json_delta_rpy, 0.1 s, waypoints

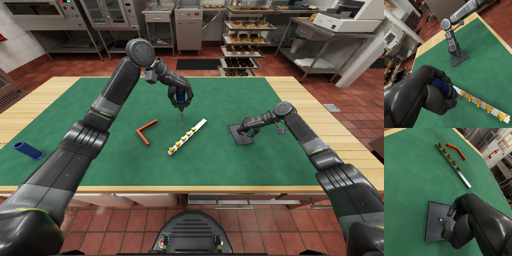R 533 -291 24, 0 4 -100, 24 97 4, 3, tips 18 34 107, 18 60 108, 6 43 74, -10 40 66, -21 39 59. L 524 43 254, 0 0 -100, -26 97 0, 25, tips 16 -25 124, 24 -65 125, 7 -66 126, -10 -43 56, -22 -42 50. Base. Head 0 46. Camera 107 -1 589, 65 0 -76, 0 -100 0

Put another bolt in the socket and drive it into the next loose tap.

{"right": {"position": {"x": -1.1, "y": 1.1, "z": -1.5}, "rotation": {"roll": 0.0, "pitch": 0.0, "yaw": -0.2}, "grip": 0.04, "thumb": {"thumb_x": 0.1, "thumb_y": 0.3, "thumb_z": 0.0}, "index": {"index_x": -0.1, "index_y": -0.6, "index_z": -0.1}, "middle": {"middle_x": -0.1, "middle_y": 0.0, "middle_z": 0.1}, "ring": {"ring_x": 0.0, "ring_y": 0.1, "ring_z": -0.5}, "little": {"little_x": 0.2, "little_y": -0.1, "little_z": 0.0}}, "left": {"position": {"x": -0.2, "y": 0.2, "z": 1.0}, "rotation": {"roll": -0.1, "pitch": 0.0, "yaw": 0.0}, "grip": 0.11, "thumb": {"thumb_x": 2.0, "thumb_y": -34.0, "thumb_z": -13.0}, "index": {"index_x": -2.6, "index_y": 17.0, "index_z": -6.0}, "middle": {"middle_x": -0.2, "middle_y": 14.7, "middle_z": -5.8}, "ring": {"ring_x": 0.0, "ring_y": -0.1, "ring_z": -0.1}, "little": {"little_x": 1.1, "little_y": 0.8, "little_z": 0.9}}, "base": {"forward": 0.0, "left": 0.5, "turn_left": 0.0}, "head": {"pan": 0.3, "tilt": 0.5}}
